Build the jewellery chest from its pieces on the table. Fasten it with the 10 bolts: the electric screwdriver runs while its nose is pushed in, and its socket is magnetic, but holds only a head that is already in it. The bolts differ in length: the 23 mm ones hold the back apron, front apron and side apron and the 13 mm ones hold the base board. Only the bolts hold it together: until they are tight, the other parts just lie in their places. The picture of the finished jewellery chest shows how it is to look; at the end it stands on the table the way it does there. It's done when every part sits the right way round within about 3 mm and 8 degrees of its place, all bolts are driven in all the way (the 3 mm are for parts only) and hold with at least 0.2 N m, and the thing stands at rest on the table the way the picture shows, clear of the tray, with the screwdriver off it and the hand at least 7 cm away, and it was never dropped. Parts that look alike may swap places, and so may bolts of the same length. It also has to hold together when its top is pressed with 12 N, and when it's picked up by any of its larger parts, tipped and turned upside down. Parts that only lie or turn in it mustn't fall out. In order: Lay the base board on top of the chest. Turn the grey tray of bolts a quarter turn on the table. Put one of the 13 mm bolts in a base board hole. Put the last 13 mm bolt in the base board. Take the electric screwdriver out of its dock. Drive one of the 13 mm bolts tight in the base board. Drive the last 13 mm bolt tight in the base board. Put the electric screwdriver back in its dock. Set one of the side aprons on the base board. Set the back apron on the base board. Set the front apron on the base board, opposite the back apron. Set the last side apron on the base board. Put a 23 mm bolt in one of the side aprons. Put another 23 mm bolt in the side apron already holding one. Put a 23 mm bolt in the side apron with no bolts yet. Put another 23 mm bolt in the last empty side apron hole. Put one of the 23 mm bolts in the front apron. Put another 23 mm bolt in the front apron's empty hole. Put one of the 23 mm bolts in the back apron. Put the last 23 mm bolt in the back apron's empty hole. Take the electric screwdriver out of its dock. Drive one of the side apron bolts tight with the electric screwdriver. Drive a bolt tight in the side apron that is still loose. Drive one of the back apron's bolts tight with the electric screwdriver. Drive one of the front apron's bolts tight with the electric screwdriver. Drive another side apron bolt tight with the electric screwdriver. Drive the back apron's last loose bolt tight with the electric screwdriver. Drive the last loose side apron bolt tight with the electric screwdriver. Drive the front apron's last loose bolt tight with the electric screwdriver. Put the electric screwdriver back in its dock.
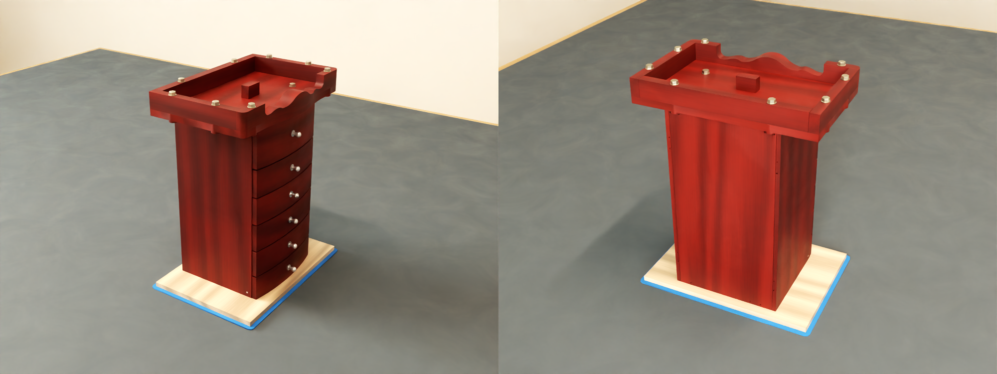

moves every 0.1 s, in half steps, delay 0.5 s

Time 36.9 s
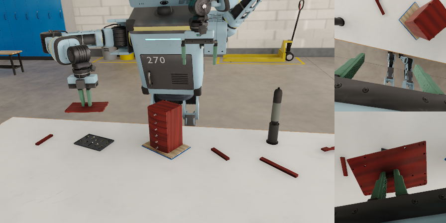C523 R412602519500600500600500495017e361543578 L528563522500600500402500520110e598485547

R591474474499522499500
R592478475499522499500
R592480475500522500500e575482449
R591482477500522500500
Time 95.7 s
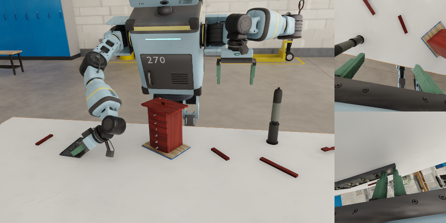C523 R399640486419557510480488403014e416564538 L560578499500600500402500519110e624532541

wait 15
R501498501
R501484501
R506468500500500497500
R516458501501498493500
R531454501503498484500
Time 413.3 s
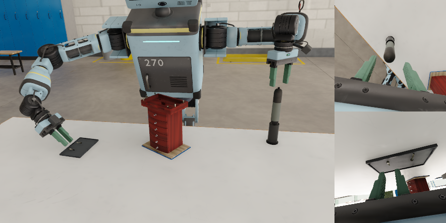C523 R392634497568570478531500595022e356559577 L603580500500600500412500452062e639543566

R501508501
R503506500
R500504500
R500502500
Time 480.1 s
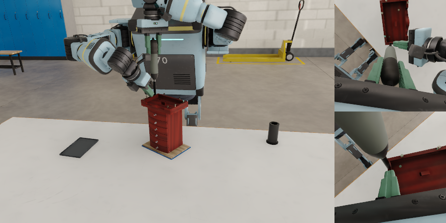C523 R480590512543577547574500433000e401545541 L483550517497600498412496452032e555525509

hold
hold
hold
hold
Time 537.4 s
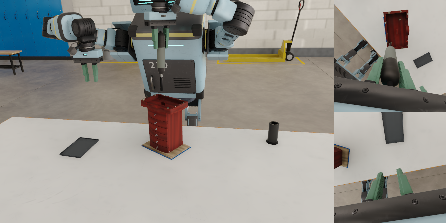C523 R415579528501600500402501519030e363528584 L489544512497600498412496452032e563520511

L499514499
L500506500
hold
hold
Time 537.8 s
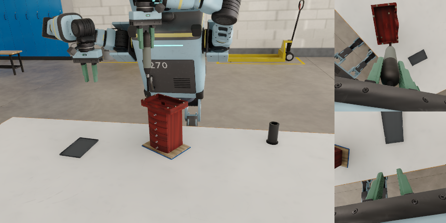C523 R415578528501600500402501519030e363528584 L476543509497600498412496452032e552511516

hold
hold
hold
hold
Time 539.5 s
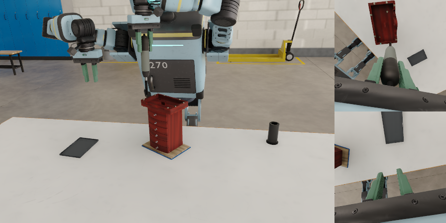C523 R415578528501600500402501519030e363528584 L476546509497600498412496452032e551512515

L500510500
L500510500
L500512500
hold
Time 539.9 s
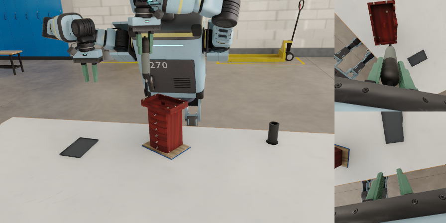C523 R415578528501600500402501519030e363528584 L476548509496600497412495452032e552513514

L501510499
L501512499
hold
hold
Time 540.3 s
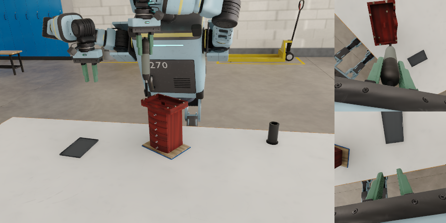C523 R415578528501600500402501519030e363528584 L476548509496600497412495452032e552513514

hold
hold
hold
Le485548481
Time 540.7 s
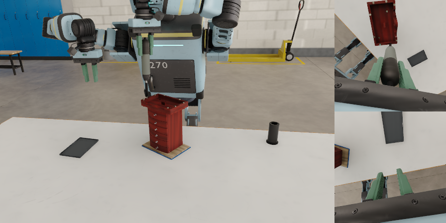C523 R415578528501600500402501519030e363528584 L476549509496600497412495452032e552514514

hold
L500512497
L497512497
L499510499
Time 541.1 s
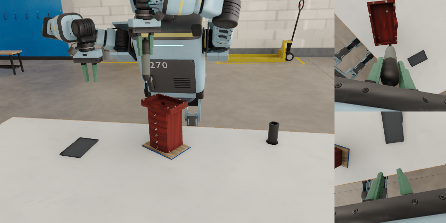C523 R415578528501600500402501519030e363528584 L476549509496600497412495452032e553514514

hold
L500512497
hold
hold
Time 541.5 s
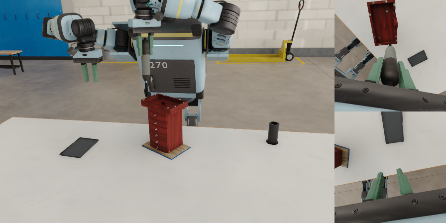C523 R415578528501600500402501519030e363528584 L476549509496600498412495452032e551519512

hold
hold
hold
L500512500
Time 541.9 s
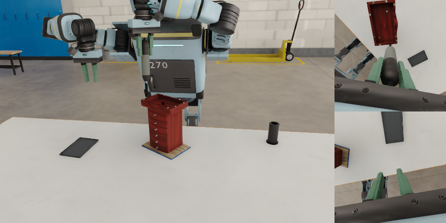C523 R415578528501600500402501519030e363528584 L475549509496600498412496452032e550519512

hold
hold
hold
hold
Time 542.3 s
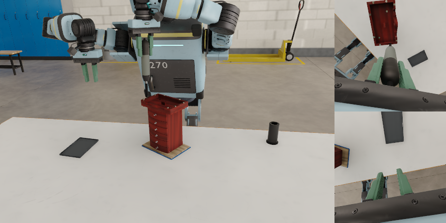C523 R415578528501600500402501519030e363528584 L475549509496600498412496452032e550520512

hold
hold
L500512497
hold
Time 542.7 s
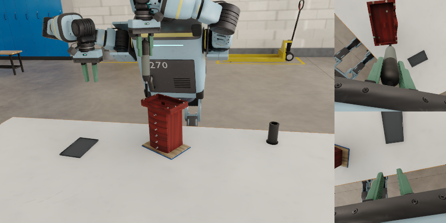C523 R415578528501600500402501519030e363528584 L476550509496600497412495452032e551520512

hold
hold
hold
hold
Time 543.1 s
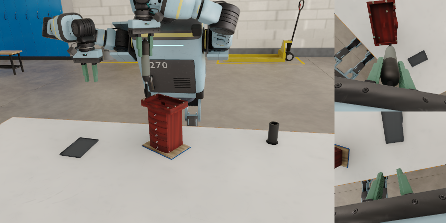C523 R415578528501600500402501519030e363528584 L475550509496600497412495452032e551520512

hold
L499512499
hold
hold
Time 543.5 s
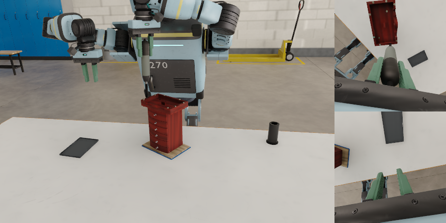C523 R415578528501600500402501519030e363528584 L476550509496600498412496452032e551520512

hold
hold
hold
hold
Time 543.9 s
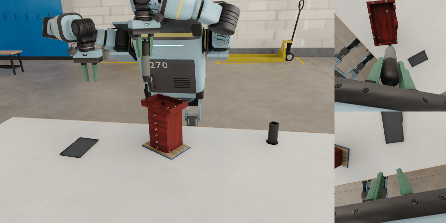C523 R415578528501600500402501519030e363528584 L475550509496600498412496452032e550520512

hold
hold
L500510497
hold
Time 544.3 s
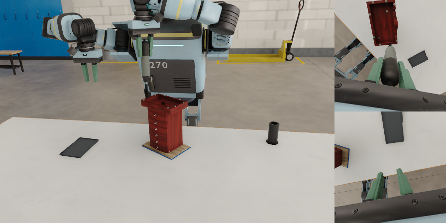C523 R415578528501600500402501519030e363528584 L475550509496600498412496452032e550520512

hold
Le481560483
hold
L500512497
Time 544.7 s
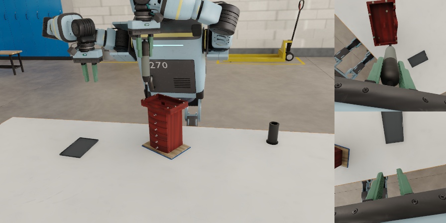C523 R415578528501600500402501519030e363528584 L475550509496600498412496452031e550520512

hold
hold
hold
hold
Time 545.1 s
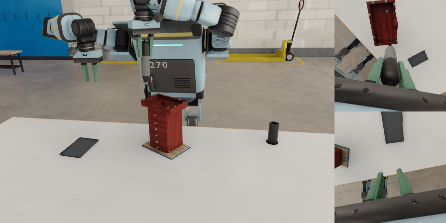C523 R415578528501600500402501519030e363527585 L475550509496600497412496452032e549525510

hold
hold
hold
L500502497
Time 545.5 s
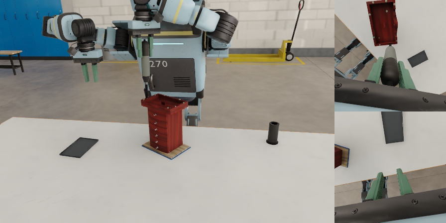C523 R415578528501600500402501519030e363527585 L475550509496600497412495452032e548527510

L500488497e505476507
L498474490e505456512
L497460479e501450517
L496462472e498452517
L492492474e496472513
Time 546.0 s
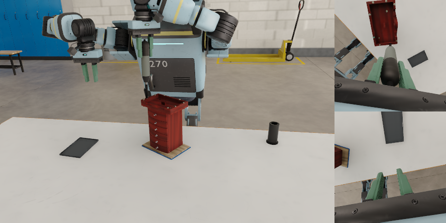C523 R415578528501600500402501519030e363527585 L475550509496600498412496452032e548527510

L492502479e499478510
L495510490
L499504499e503490503
hold
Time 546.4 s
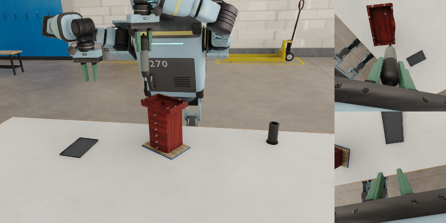C523 R415578528501600500402501519030e363527585 L475544505497600498412496452032e548519512

hold
hold
hold
hold
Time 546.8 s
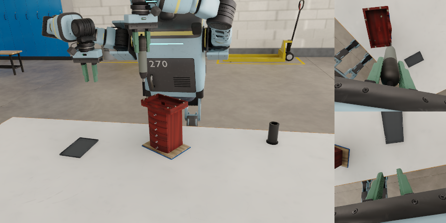C523 R415578528501600500402501519030e363527585 L473545502497600498412496452032e548515514

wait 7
L499502501
L497508500
L499510499
L499512499
L500512500
L500514500
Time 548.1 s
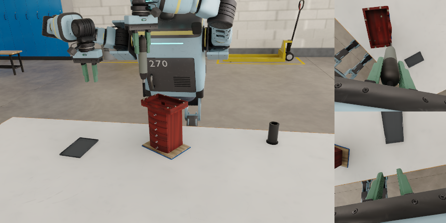C523 R415578528501600500402501519030e363527585 L474546502497600498412496452032e548514514

L499512499
hold
L500510500
L500510500
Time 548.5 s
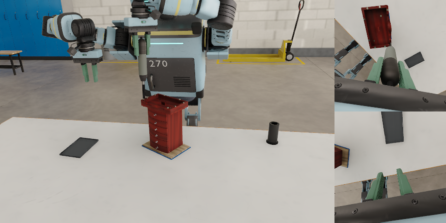C523 R415578528501600500402501519030e363527585 L473547502496600498412496452032e548515514

L500510500
L500512500
hold
L501512499
